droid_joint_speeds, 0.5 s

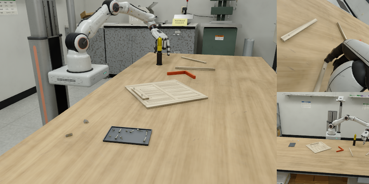R joints -64 49 59 -66 96 78, 485 572 820, 0 0 -100, 84 -55 0, 88, tips 21 -8 177, 21 140 178, 9 62 100, -14 58 89, -30 56 80. Torso joints 380. Base. Camera 859 -1297 1167, -28 90 -34, 96 29 -1

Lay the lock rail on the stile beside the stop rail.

[0.15, -0.14, -0.01, -0.02, 0.08, -0.23, 0.46, 0.000, 0.000, 0.000, 0.000, 0.000, 0.000, 0.000, 0.000, 0.000, 0.000, 0.000, 0.000, 0.000, 0.000, 0.000, 0.000, 0.000, 0.000, 0.000]
